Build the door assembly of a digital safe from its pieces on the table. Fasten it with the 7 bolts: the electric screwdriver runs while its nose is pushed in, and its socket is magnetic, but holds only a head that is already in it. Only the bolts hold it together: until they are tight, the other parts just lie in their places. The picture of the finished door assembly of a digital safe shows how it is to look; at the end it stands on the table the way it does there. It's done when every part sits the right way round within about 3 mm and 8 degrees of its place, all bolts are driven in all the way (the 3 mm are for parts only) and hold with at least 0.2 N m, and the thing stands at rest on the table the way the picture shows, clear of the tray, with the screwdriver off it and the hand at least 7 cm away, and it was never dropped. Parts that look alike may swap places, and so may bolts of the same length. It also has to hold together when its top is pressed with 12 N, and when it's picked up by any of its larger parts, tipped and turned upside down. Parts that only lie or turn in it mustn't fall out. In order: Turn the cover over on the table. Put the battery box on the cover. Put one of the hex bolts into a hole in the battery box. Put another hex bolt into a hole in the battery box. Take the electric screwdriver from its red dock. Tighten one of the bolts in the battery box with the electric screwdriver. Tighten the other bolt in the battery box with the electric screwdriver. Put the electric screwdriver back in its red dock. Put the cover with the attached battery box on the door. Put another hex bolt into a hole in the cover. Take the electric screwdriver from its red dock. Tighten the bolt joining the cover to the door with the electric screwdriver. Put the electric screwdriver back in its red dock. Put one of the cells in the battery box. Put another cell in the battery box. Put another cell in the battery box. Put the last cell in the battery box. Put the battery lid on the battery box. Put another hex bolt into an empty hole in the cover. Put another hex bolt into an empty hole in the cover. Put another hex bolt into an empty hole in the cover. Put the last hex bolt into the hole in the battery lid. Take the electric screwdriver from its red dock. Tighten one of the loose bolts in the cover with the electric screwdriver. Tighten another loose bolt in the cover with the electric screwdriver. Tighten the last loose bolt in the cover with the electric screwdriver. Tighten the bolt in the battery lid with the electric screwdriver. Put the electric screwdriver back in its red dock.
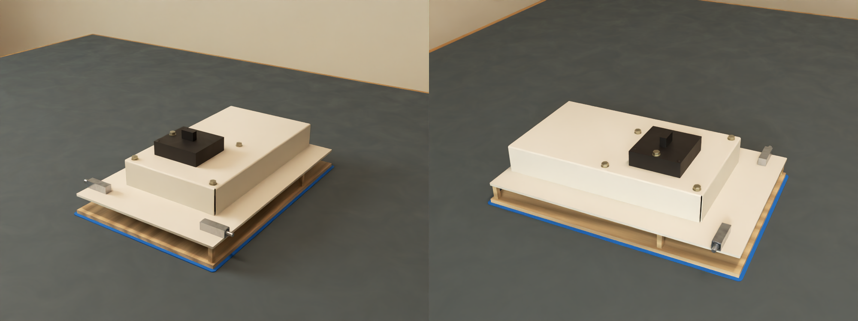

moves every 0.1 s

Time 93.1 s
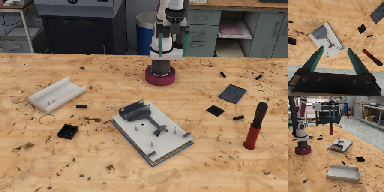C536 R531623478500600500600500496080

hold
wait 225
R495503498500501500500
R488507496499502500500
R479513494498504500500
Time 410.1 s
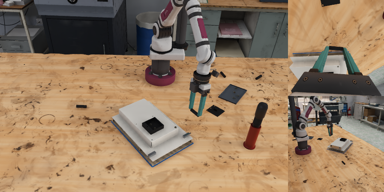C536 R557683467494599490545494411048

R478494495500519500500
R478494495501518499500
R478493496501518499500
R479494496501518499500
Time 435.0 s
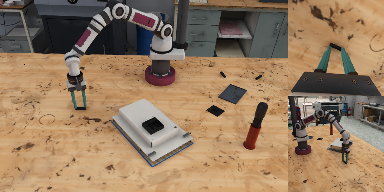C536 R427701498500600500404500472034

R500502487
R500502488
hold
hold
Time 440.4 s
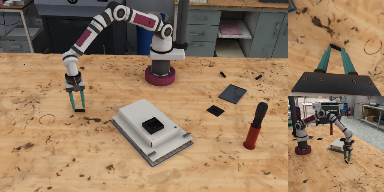C536 R427698493500600500404500472034

R501506509
R500506505
R500507502
R499506500
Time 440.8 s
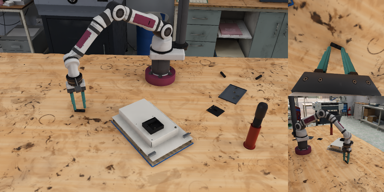C536 R428701496500600500404500472034

R499504499
hold
R500502499
R500502495
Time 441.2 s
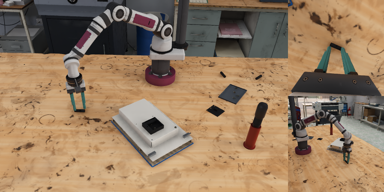C536 R427701495500600500404500472033

R500502491
R499502488
R499502488
R500502493
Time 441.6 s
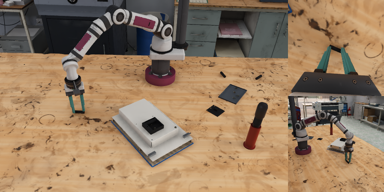C536 R427701490500600500404500472034

R500502497
R500501499
R500500500
R500498500
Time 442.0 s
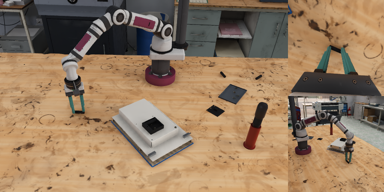C536 R427701490500600500404500472034

R499497500
R500494500
R500491500
R500490500
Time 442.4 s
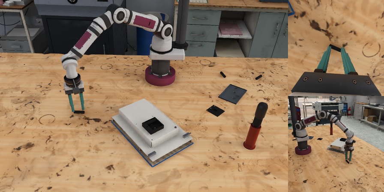C536 R427698490500600500404500472034

R500491500
R500495500
hold
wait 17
R500500500500500500523
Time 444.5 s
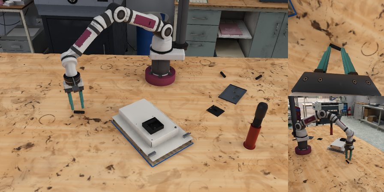C536 R427697490500600500404500472034

R500500500502502501500
R500500500504505501500
R501501500506508501500
R500502501508511501500
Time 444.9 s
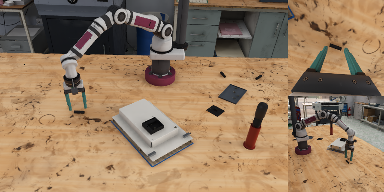C536 R427697490499600507402501481057

R500502501510512501500
R500502501510513501500
R500501501509512501500
R500501501508511501500
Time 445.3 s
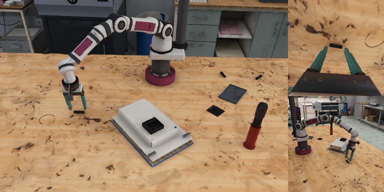C536 R427697491501598521400501499057

R500503500507509501500
R500504500505506501500
R500506500
R500509501
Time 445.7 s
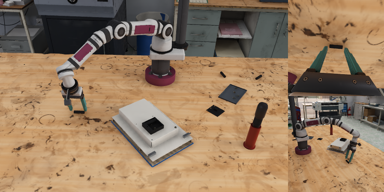C536 R427699491502596527400500507057

R500508501
R500506500
R500504500500500500500
hold
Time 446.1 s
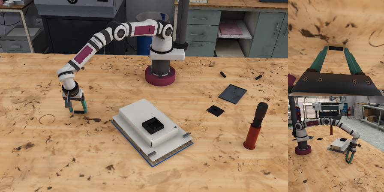C536 R428702491502596527400500507057

R500501500
hold
R500500500500500500460
R500500500500500500460
R499500500500500500460
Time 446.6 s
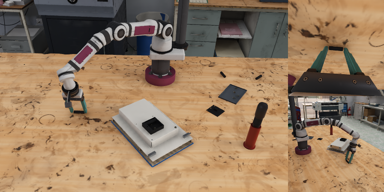C536 R428702491502596527400500507048

R500500500500500500460
R500500500500500500490
R500500500500500500490
R500500500500500500490
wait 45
R500497500
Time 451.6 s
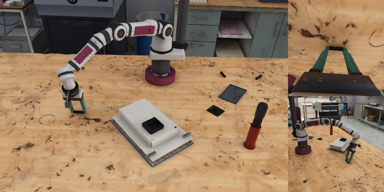C536 R427702491502596527400500507048

R500490500
R502484499500498500500
R507484497500493498500
R511487495500487497500
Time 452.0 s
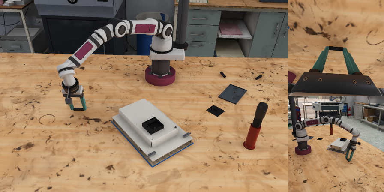C536 R429696490501596526400501502048

R513492493499484496500
R515495492499483496500
R515496492499482496500
R515496491499482496500
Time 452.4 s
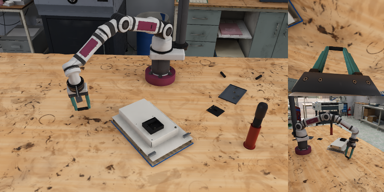C536 R434694487499597525403505477048

R516496492499482496500
R515495493499483496500
R515495493499483496500
R514496492499482496500
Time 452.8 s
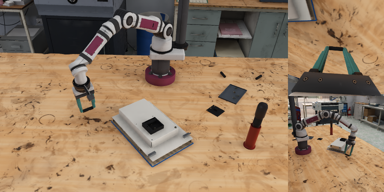C536 R440692483498597523413510452048

R515496492499482496500
R515496493499482496500
R515496493500482496500
R514496492500482496500
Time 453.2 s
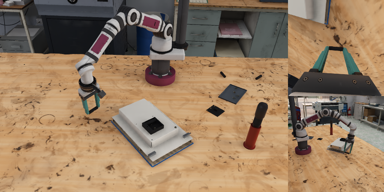C536 R447690480497598522430514430048

R515496492499483496500
R516496493499483496500
R516496493499482497500
R516496492499482497500
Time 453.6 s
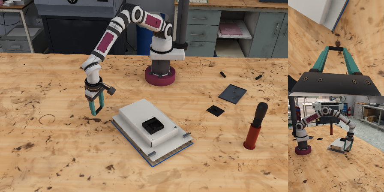C536 R453688476497598519452515414048

R516496492500482497500
R515496492500482496500
R515496492500483496500
R515496492499483497500
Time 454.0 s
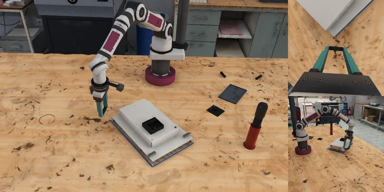C536 R459687472496598518477517404048

R515496492499482497500
R515496492499482497500
R515496492500482497500
R515496493500482497500
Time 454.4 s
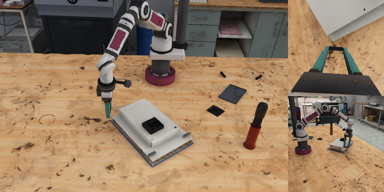C536 R466685468495599516504516401048

R515496493500482497500
R515496493499482497500
R515495493499482497500
R515495492500482497500
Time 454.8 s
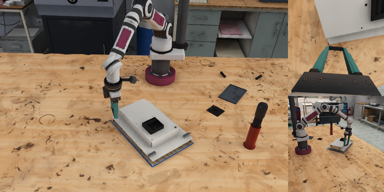C536 R472683465495599514531515406048

R514496492500482498500
R515497492499482498500
R515496492499483497500
R515496492500482497500
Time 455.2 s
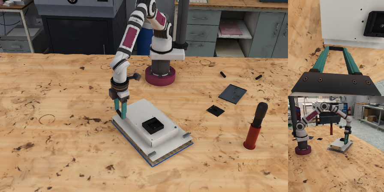C536 R478682462495599512553513416048

R515496493500482498500
R516495493499482498500
R515495492499482497500
R515496492500482497500
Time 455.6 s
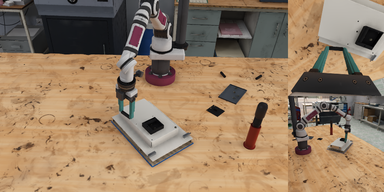C536 R486680458495599510576510436048

R516496492500482498500
R516496492499482498500
R515496491499482498500
R514496492500482498500
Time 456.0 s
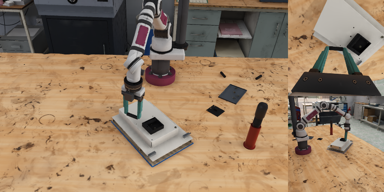C536 R493678454496600508591507459048

R515497492500482498500
R515497492499483498500
R515496493499482498500
R515495493499482498500
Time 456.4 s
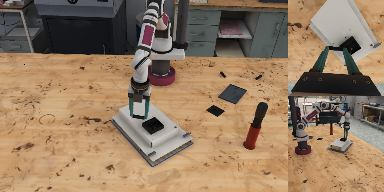C536 R499676450496600507599505485048

R515496493500482498500
R515496492500482499500
R514496492499482499500
R515496492499482498500
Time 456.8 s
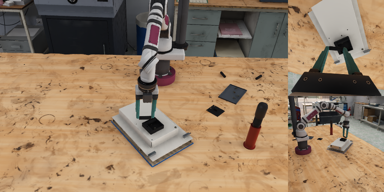C536 R506675447496600505599503512048

R515496493499482498500
R516496493499482499500
R516495492499482499500
R515496492499482498500
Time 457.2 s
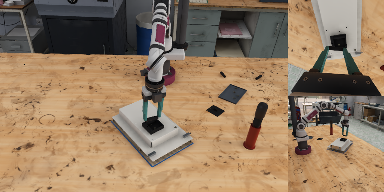C536 R513673444497600503592502538048

R514497493499483498500
R512499494500486499500
R508504496500492500500
R504508498500496500500
